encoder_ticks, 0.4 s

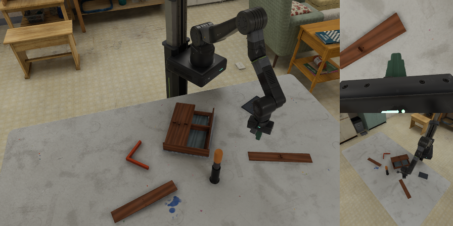R joints 19 63 67 8 50 52, 619 -239 106, 5 10 -99, -97 -22 -7, 0. Torso joints 543. Base. Camera 926 -1146 1172, -50 49 -71, 72 69 -3
2268,2763,2805,2139,2614,2644,0,543,0,0,2048

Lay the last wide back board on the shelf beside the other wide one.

2228,2810,2714,2104,2662,2594,32,543,0,0,2048
